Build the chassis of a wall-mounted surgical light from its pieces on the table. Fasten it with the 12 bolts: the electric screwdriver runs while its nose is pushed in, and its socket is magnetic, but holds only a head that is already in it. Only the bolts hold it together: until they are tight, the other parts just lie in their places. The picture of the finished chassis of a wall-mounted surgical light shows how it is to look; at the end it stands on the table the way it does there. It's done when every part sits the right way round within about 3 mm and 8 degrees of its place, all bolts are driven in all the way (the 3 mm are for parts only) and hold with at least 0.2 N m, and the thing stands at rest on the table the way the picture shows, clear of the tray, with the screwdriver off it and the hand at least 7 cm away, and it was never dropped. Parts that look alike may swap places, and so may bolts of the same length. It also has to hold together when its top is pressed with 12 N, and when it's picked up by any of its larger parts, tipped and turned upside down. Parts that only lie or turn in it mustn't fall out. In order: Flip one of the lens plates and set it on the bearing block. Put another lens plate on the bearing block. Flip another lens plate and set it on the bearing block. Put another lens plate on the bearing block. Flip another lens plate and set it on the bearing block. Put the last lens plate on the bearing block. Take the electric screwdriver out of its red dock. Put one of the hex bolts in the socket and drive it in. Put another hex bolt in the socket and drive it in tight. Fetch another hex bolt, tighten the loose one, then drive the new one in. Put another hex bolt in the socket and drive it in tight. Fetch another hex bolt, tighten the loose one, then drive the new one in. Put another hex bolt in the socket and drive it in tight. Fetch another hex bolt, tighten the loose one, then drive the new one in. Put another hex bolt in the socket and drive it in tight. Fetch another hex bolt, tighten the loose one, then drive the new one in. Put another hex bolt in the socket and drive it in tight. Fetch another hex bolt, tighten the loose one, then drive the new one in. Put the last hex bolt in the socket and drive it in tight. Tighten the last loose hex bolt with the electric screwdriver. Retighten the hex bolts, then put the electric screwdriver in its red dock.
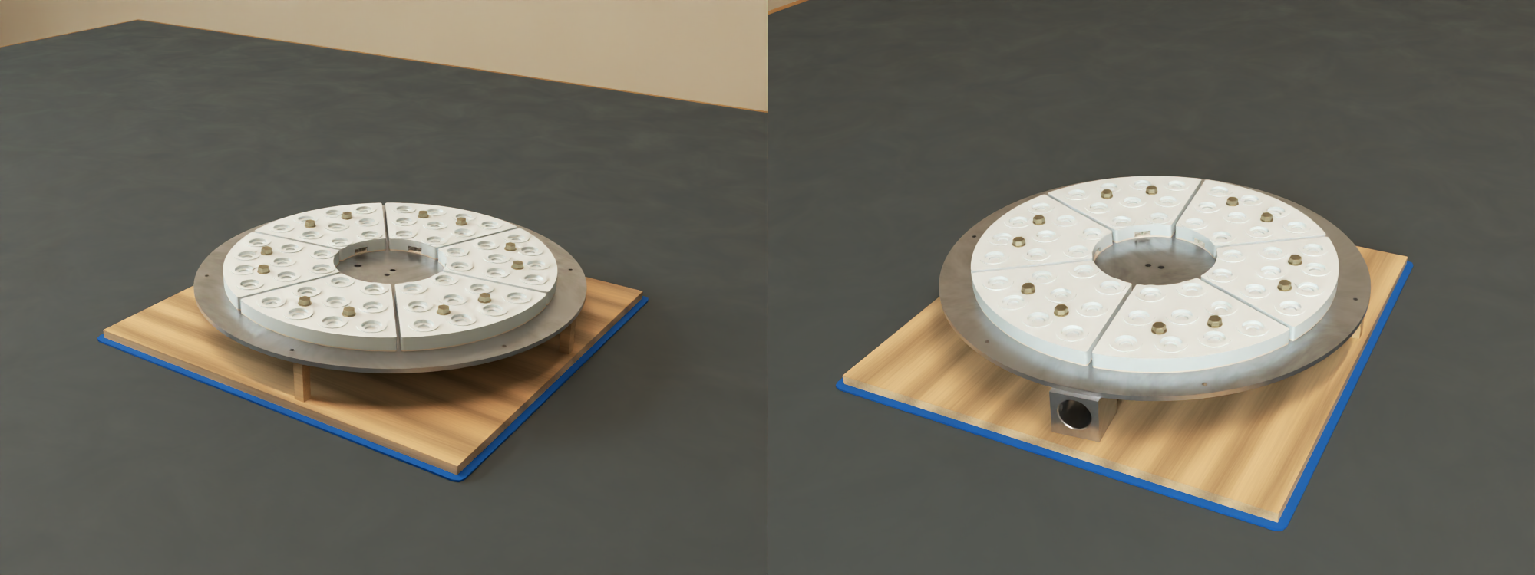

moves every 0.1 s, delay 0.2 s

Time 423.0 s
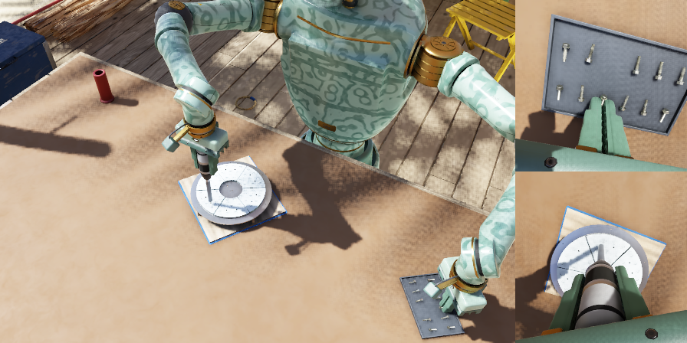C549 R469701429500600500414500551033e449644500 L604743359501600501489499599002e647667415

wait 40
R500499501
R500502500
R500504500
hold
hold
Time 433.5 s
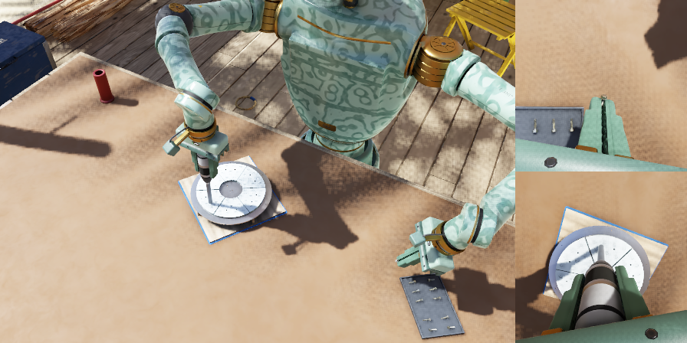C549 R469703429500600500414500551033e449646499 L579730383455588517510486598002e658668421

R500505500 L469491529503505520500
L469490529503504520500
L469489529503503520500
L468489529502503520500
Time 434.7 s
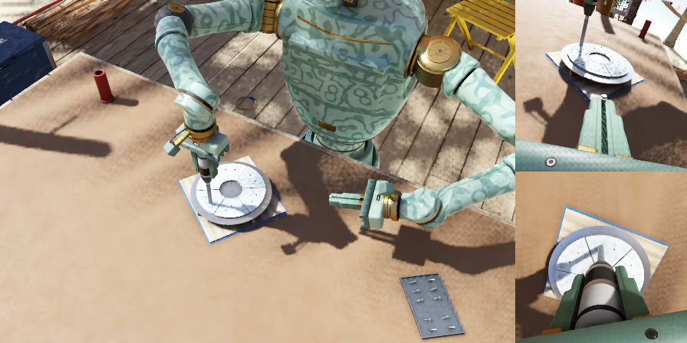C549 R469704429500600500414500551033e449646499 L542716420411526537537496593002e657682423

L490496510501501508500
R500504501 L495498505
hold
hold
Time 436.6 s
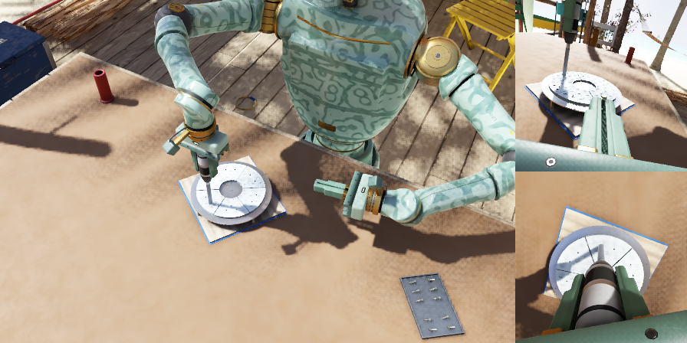C549 R469703429500600500414500551033e449646499 L534713427408508539539501592002e653691423

R501485501
R501482500
R501481500
R506477500
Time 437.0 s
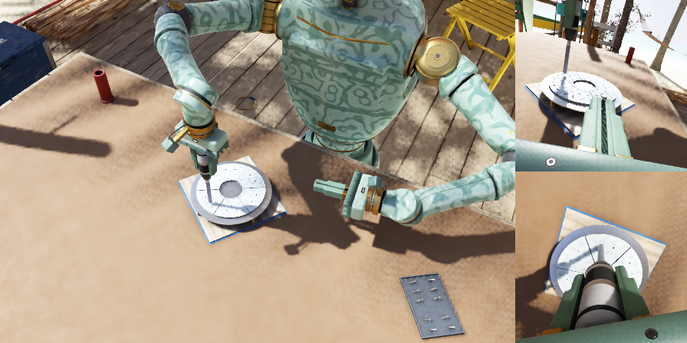C549 R469701429500600500414500551033e449644500 L534713427408508539539501592002e653691423

R513473500
R523471500 L501499501
R532472500
R541476501
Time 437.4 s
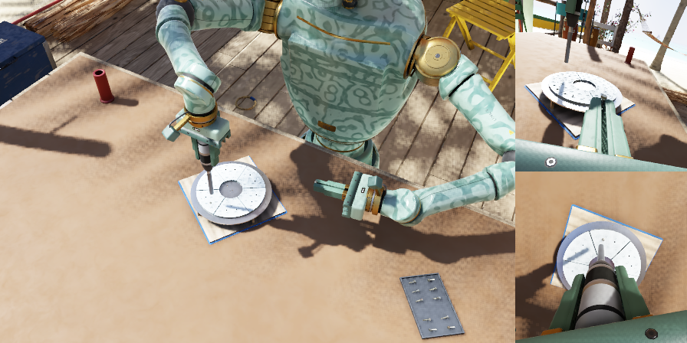C549 R471692429501600500414500551033e452639499 L534713427408508539539501592002e653691423

R547480501
R552484501
R553487500
R552490500
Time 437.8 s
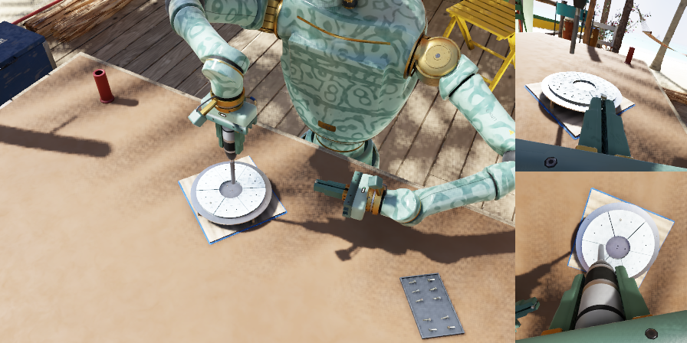C549 R487682428500600500414500551033e459631496 L534713427408508539539501592002e653691423

R550491500
R545493500 L497500502
R539496501 L492500504
R532498501 L486500506
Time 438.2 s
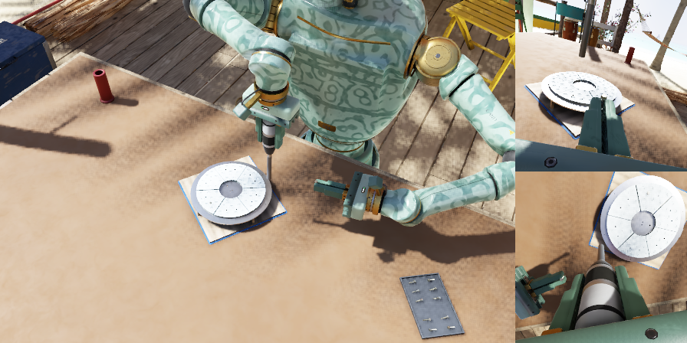C549 R509678428500600500414500551033e471626490 L534713427408508539539501592002e653691423

R525499501 L483501507
R517500500 L485501507
R511500500 L489500506
L494500504
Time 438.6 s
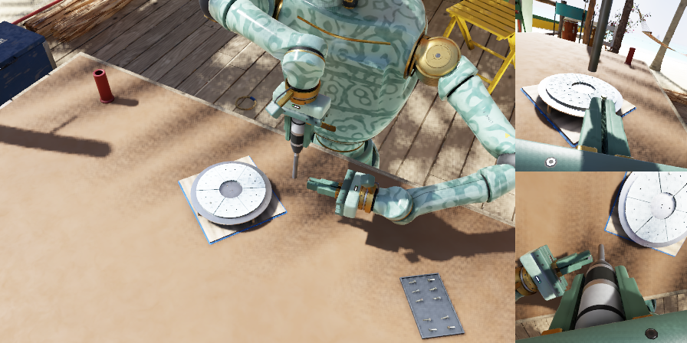C549 R523677427500600500414500551033e480624486 L529714429408508539540501592002e649693421

R502499501
hold
L500499500
hold
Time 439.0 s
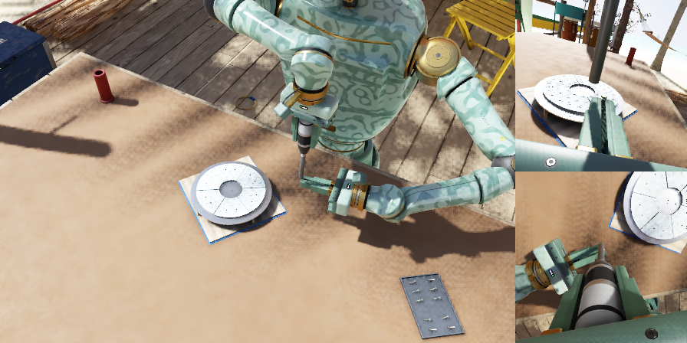C549 R526677427501600500414500551033e481624486 L526714431408508539539501592002e646694421

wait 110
R501499502
R501500504
R502501506
R502502508
R502503507
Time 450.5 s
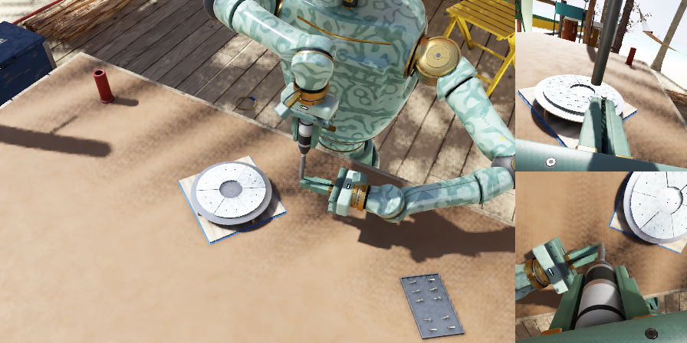C549 R526678428500600500414500551033e481624486 L526714430408508539539501592002e646694421

R502505505
R502506503
R501506502
R500505501
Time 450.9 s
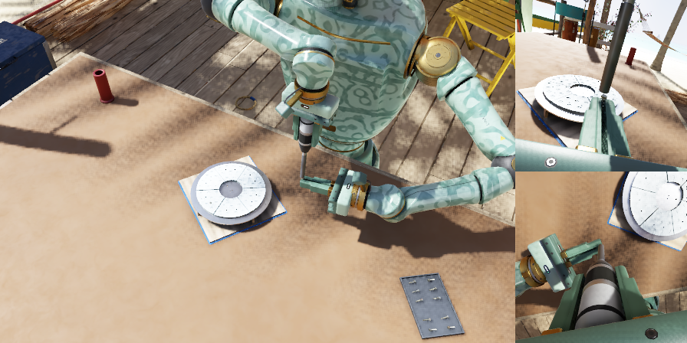C549 R527680430501600500414500551033e480624486 L526714430408508539539501592002e646694421

R500505501
R500504501
R500503501
hold
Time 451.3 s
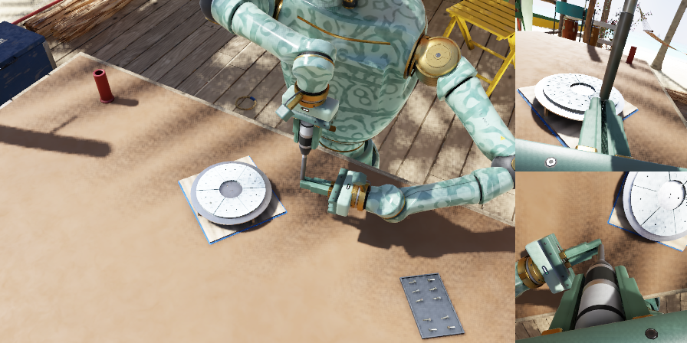C549 R527682430501600500414501551033e479625486 L526714430408508539539501592002e646694421

hold
hold
hold
R500500501
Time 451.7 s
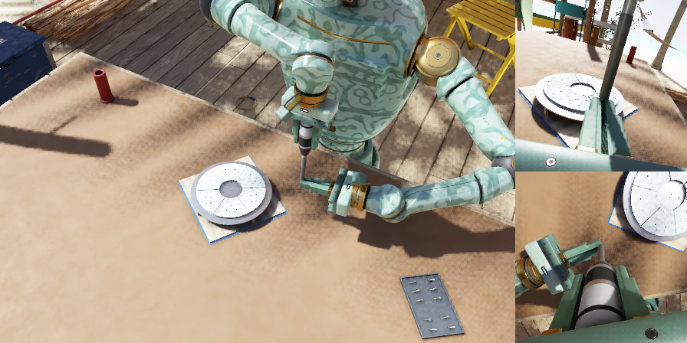C549 R527682430501600500414500551033e479625486 L526714430408509539539501592003e646694420

R500498501
R500497501
hold
hold
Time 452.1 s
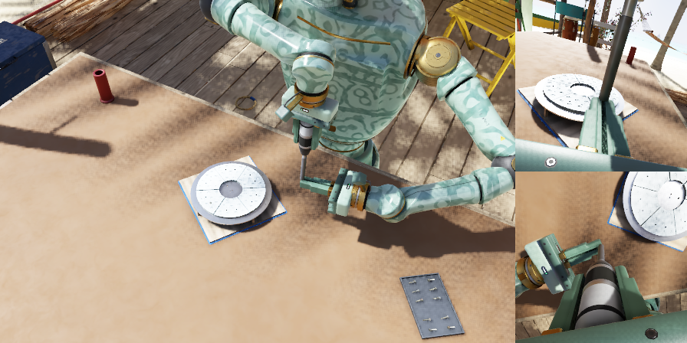C549 R527681430501600500414501551033e479625486 L526714430408508539539501592002e646694420

hold
hold
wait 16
L501499501500500500515
L501499501500500500507
